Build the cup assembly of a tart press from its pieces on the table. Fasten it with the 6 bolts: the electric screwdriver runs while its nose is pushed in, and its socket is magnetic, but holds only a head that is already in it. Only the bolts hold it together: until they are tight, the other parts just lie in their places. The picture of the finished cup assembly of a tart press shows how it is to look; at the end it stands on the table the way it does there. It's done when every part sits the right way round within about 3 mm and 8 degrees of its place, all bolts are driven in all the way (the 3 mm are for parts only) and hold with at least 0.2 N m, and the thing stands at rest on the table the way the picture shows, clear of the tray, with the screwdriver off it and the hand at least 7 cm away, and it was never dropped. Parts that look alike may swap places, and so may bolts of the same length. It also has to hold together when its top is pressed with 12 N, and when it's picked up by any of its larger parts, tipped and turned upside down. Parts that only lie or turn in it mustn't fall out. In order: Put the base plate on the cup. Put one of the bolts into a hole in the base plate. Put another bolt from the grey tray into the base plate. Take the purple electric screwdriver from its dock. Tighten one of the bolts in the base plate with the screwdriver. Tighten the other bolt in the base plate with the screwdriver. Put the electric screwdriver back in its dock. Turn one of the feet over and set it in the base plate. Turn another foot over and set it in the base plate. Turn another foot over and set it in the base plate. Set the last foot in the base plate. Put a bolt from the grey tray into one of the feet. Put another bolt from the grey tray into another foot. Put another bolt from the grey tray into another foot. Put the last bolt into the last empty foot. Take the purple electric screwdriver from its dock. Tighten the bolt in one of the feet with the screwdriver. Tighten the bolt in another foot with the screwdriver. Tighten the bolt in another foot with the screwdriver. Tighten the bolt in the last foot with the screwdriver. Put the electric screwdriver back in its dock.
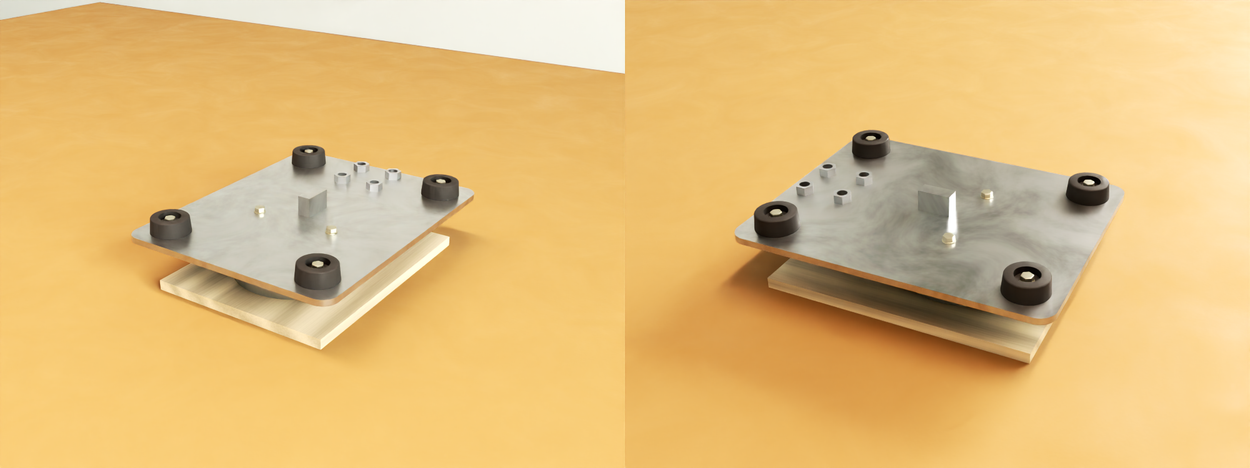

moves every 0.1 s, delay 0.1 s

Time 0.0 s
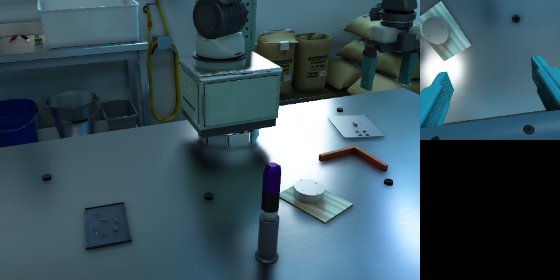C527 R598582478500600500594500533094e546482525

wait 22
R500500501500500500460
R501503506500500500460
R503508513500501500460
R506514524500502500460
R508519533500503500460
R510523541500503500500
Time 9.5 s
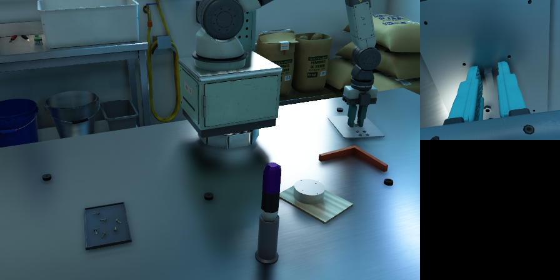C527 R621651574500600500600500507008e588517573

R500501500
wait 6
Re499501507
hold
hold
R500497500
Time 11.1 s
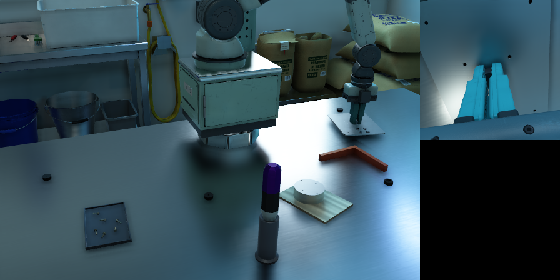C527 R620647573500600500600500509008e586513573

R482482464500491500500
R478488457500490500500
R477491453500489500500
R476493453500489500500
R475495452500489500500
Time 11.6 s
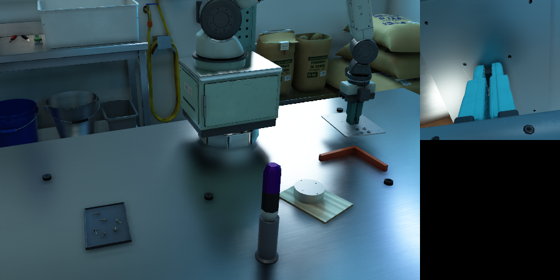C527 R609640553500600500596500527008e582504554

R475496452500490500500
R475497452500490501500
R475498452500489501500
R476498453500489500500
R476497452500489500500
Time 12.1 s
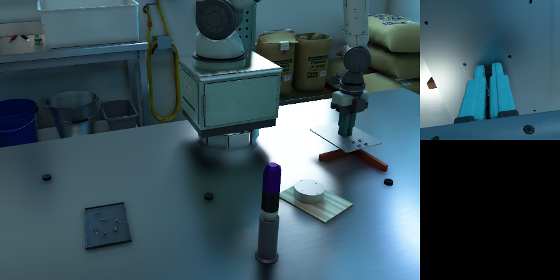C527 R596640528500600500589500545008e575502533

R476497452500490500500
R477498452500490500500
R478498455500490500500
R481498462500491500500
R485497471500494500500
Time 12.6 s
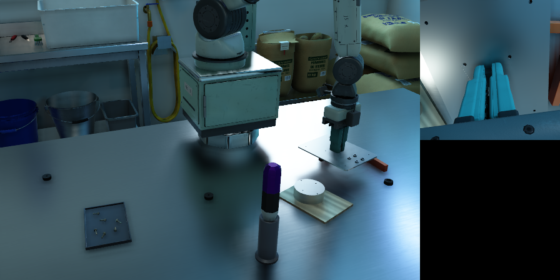C527 R584639505500600500579500561008e563502513

R490497481500496500500
R496497491
R499498497
hold
hold
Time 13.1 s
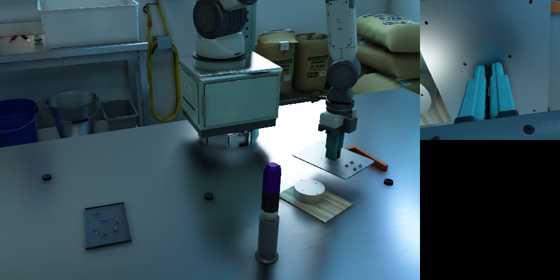C527 R580639498500600500576500565008e560502510

R500498500
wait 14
R498498497
R495499491
R490499483
R486499475
R482500469
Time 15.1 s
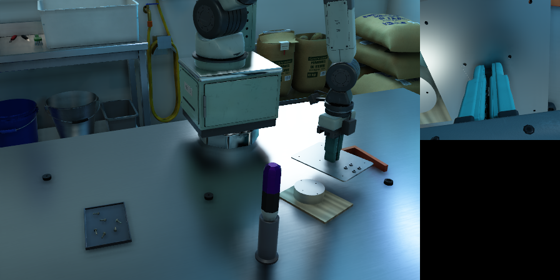C527 R578639493500600500576500565008e556503505

R480500465500501500500
R480500464
R480499465
R481500465
R483501469500501500500
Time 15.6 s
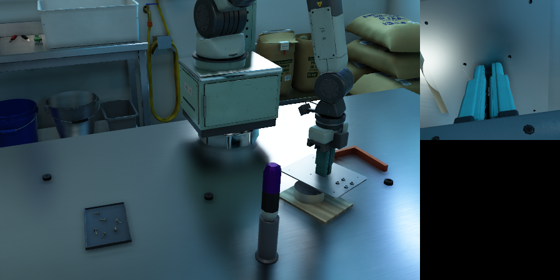C527 R567640476500600500577500564008e544506494

R488503478
R492505488
R498504496
R499501499
hold
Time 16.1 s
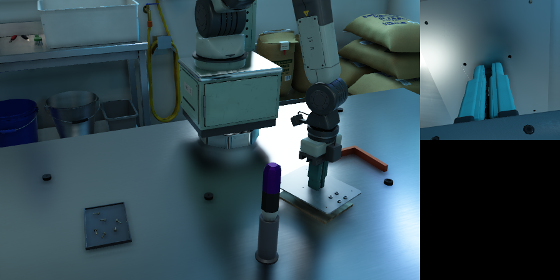C527 R563643468500600500577500564008e540509489

R500498500
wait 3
R500499500
R500500500
R500501500
R501501500
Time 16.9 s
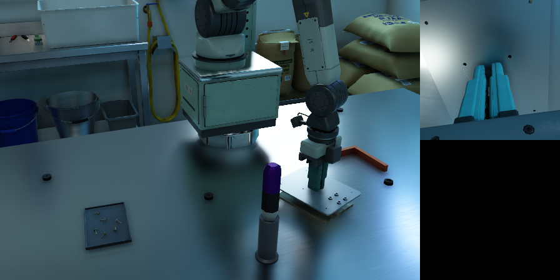C527 R563644468500600500577500564008e541509489

R501501500
hold
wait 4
Re506502502
hold
R501500501
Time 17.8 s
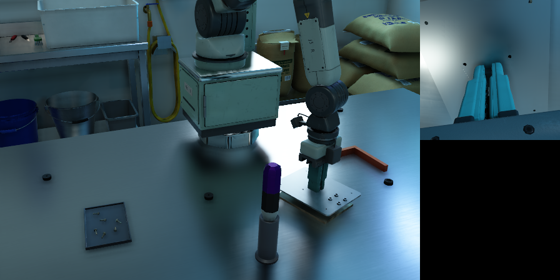C527 R563644468500600500577500564008e542509490

R501501501500500500524
hold
hold
hold
hold
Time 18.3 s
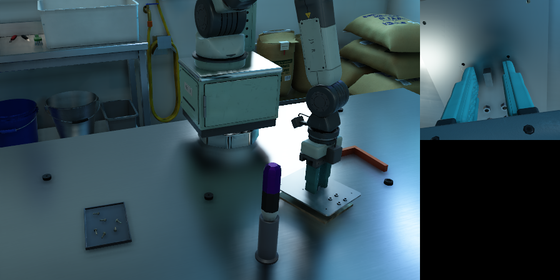C527 R563644468500600500577500564032e542509490

hold
hold
hold
hold
hold
hold
Re503500502
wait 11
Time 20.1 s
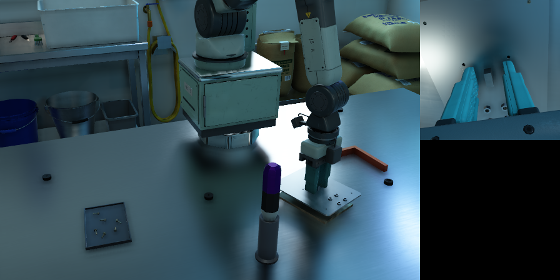C527 R563644468500600500577500564032e543509490

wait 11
R500500500
R499495500
R498490499
R496487498500502500500
R491486498501505501540
R481484496502511501540
R470483494503516502540
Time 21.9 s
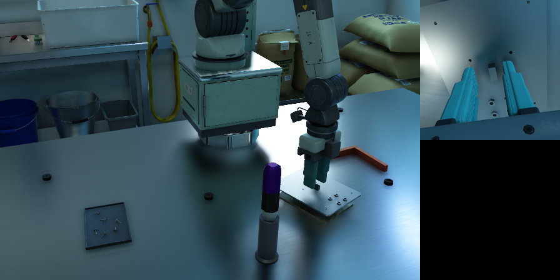C527 R560638467499600501580500560032e538504492

R458486492504521502540
R449491491505524503540
R447495491506525502533
R447497490506525502500
R448498490505525501500
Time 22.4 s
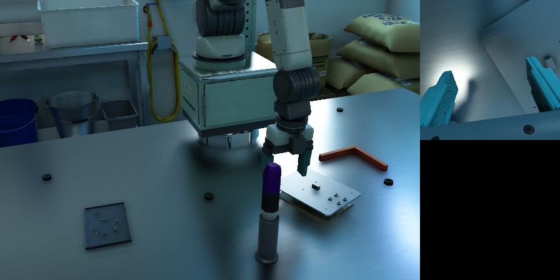C527 R537633463498599510597499524094e522501489

R446499490505525501500
R446499490506525500500
R448499489506524500500
R447500489505525499500
R448500490505524499500
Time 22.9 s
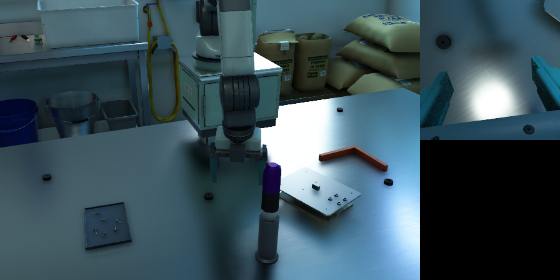C527 R510632458504598519598500480094e502503486

R446501490505525498500
R448500489505525498500
R449500489505524498500
R448500488505524497500
R449501489504525496500
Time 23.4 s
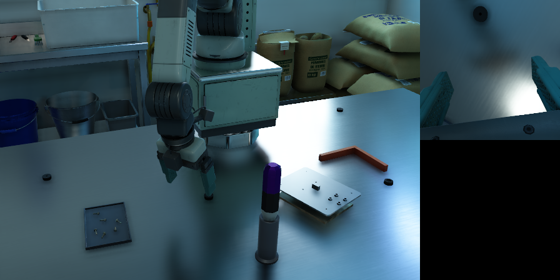C527 R483632453517596523580500440094e483510485

R448501489504525496500
R449500489503524496500
R450500489503524496500
R451499489502523496500
R458500490502520496500
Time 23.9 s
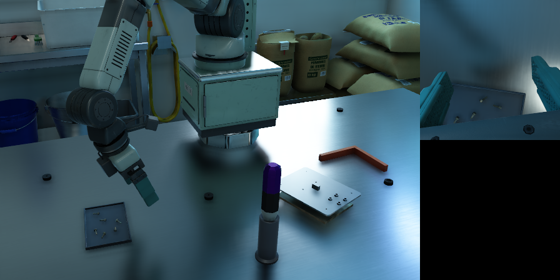C527 R456632448534592518547500412094e466521486

R468500492501515497500
R479500494501510498500
R490500496
R496501499500502500500
R500500500
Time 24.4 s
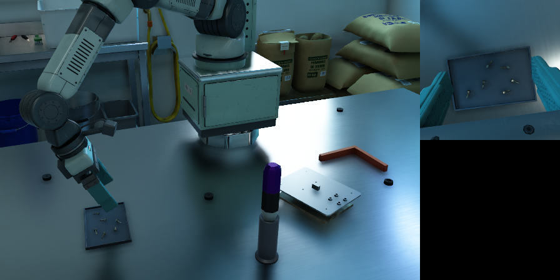C527 R444632445541590512528500404094e459528487

hold
hold
hold
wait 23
R501500500500501499460
R501502501501504497460
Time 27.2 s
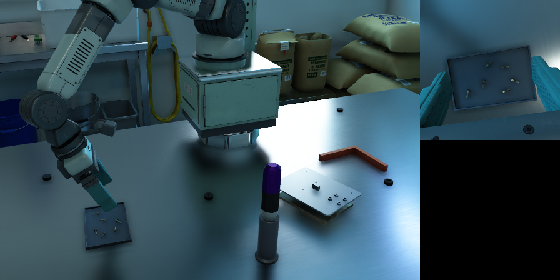C527 R444632445541590512528500404091e459527488

R502505502502508494460
R502508502502513490460
R503510503502518486462
R503510503501521483500
R504511503500523482500
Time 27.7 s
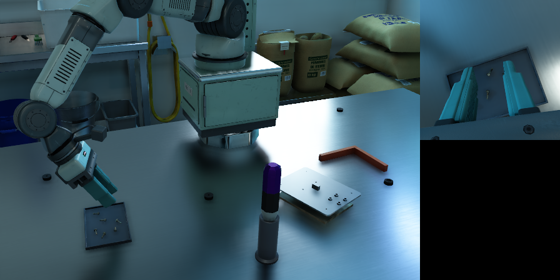C527 R445636446560580502503500400024e450535491

R503511502499523482500
R502511502498523482500
R502511501496522483500
R501511501495522483500
R500510501494521485500
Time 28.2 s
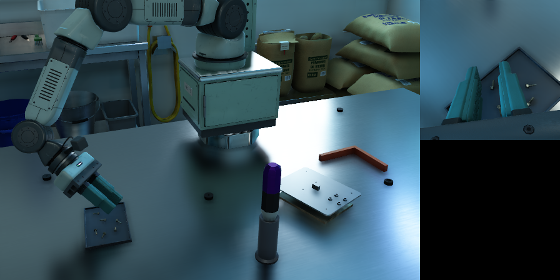C527 R447641446576558470464500407024e437544502

R499509501494518488500
R499506500495513491500
R499503500496508494500
hold
hold
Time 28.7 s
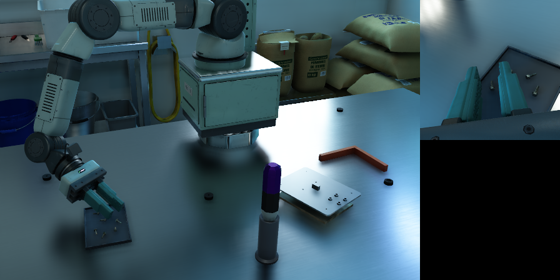C527 R446644447575543450445500417024e430550510

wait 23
R500500500500500500487
R502503500500499500500
R503508500500497500500
R503511500
R502511500
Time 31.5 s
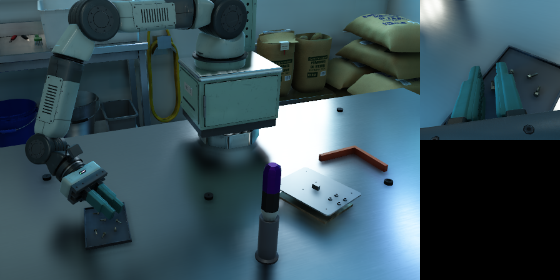C527 R447646447577544453447500415011e431553509

R501507500
hold
hold
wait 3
R500501500
R499501500
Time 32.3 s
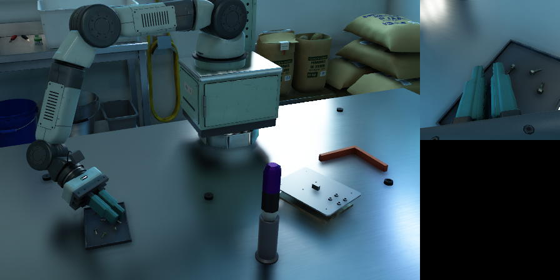C527 R447649447576544453447500415011e431554508

R499502500
hold
R500501500500499500489
hold
hold
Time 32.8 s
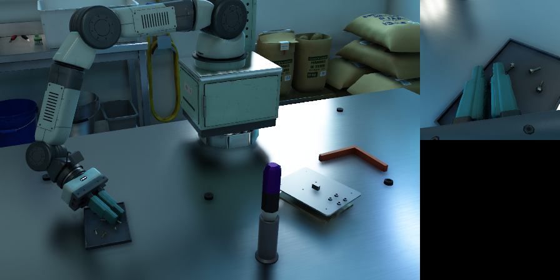C527 R447649447577543453448500415007e431555508

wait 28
R500499499
R501496499
R502493501501499501500
R505491503501498502500
R511488506502495504500
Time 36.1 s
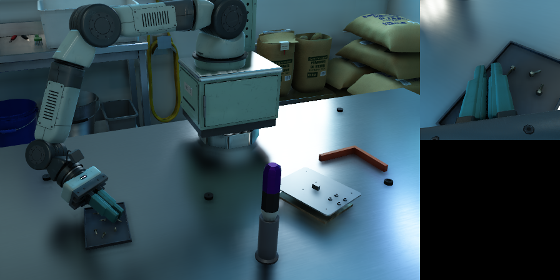C527 R447647447577544454449500414006e431552508

R520484511503490507500
R531482517505485510500
R538484521506482513500
R545487524505480515500
R547492526504480516500
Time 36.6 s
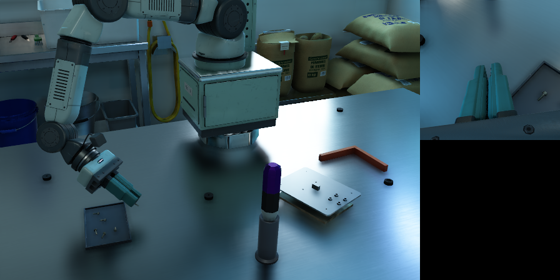C527 R462639454576560475469500405006e442531501

R546497526504480516500
R547498525503480516500
R548499525501480516500
R546500524500480516500
R546500523499480515500
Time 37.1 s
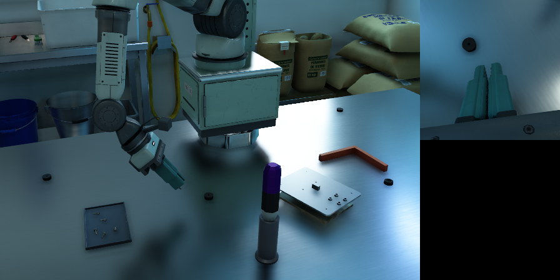C527 R486638467560580502504500400006e463513492

R546500521497481515500
R546500519496481515500
R547499518495481515500
R547499515494481515500
R549499513493480515500
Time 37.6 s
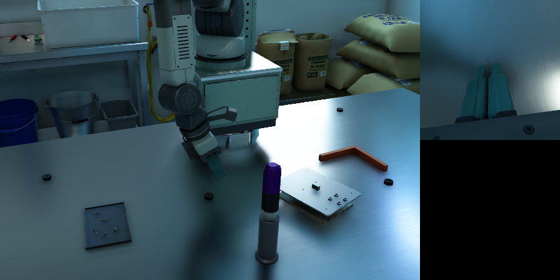C527 R510638477533593513537499407006e491503488

R548498508493481514500
R548497504492481513500
R549497501490480512500
R550497498489480512500
R551498495489481511500
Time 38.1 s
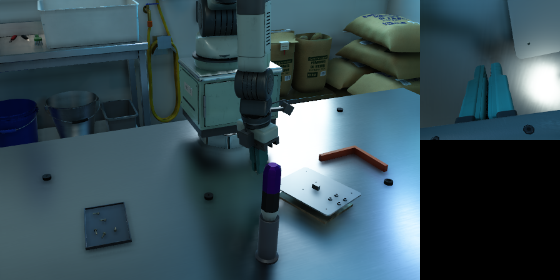C527 R535637480506600505567500426006e532498494

R552498492488481510500
R549498492488482509500
R545498491488483508500
R537498493490486506500
R525499495493491503500
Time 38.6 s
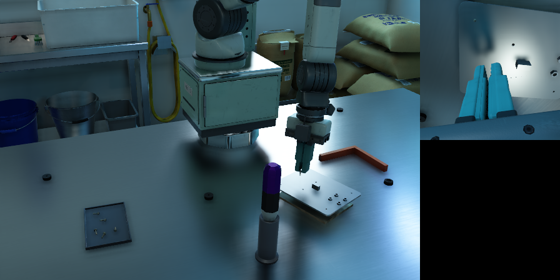C527 R559636475491598485587500450006e566503515

R515499498496495501500
hold
hold
hold
R500500500
